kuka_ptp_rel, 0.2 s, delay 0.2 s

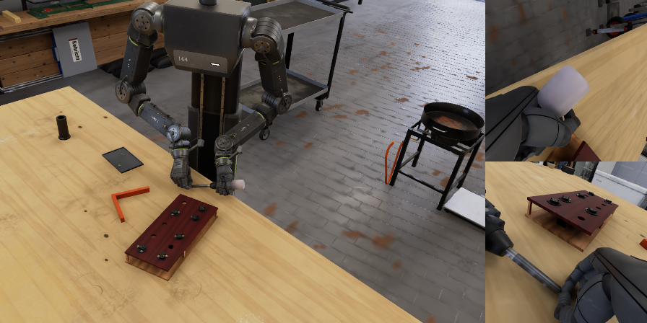R joints -2 21 -60 102 -22 -50 82, 309 29 757, 0 37 -93, 100 0 0, 0, tips 15 34 90, 16 42 90, 6 38 54, -8 35 49, -18 34 44. L joints -26 13 -31 101 -72 -48 -118, 363 172 814, 99 2 11, -9 -43 90, 0, tips 30 -55 85, 17 -31 59, 5 -29 59, -8 -25 55, -18 -25 53. Torso joints 818. Base. Camera 1541 430 1787, -81 -14 -57, -22 97 8

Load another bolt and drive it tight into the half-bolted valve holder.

R: GRIP(0.2)
